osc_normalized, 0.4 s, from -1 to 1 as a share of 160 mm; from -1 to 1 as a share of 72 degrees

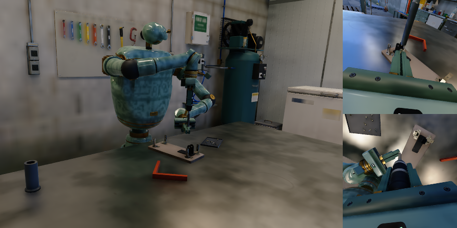R 498 -53 246, 0 0 -100, 71 -71 0, 33. L 490 -45 94, 81 -57 -17, -58 -82 0, 2. Base. Camera 1353 -945 447, -72 66 -21, 67 75 4

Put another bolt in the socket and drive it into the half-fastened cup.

[0.002, 0.002, -0.063, 0.000, 0.000, 0.000, 1.00, -0.004, 0.002, 0.002, 0.000, 0.000, 0.000, 1.00, 0.000, 0.000, 0.000]
